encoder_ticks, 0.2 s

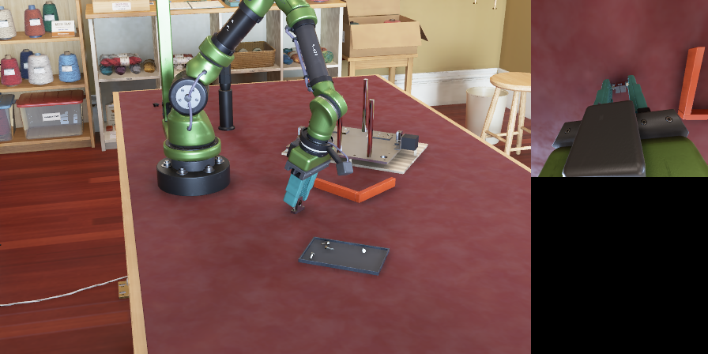R joints 11 35 -46 119 -134 -69 -5, 191 -213 34, -22 26 -94, 76 65 0, 31. Camera -162 -1522 617, 20 91 -37, 98 -22 -1
2168,2451,1529,3404,527,1260,1992,31

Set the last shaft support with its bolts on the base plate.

2168,2451,1529,3404,527,1260,1992,9
